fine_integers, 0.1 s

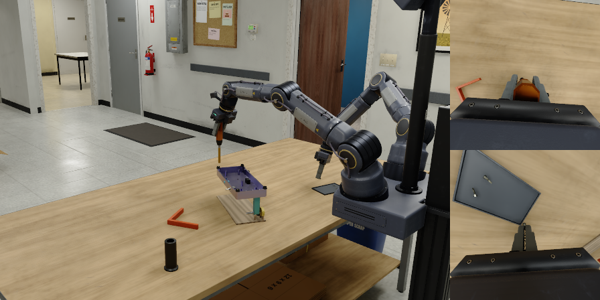R 513 -241 70, 8 30 -95, -38 89 25, 2. L 775 179 309, 42 -1 -91, 0 -100 1, 29. Base. Camera -645 1482 793, 70 -66 -28, -69 -73 1
51328,-24098,6977,-5574,29221,4309,181,77519,17851,30894,30588,-21,6698,2900,0,0,0

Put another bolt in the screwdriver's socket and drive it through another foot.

51506,-23687,8239,-1671,29252,6415,281,75438,14536,32017,30453,-952,6647,27,-4,-1,-1
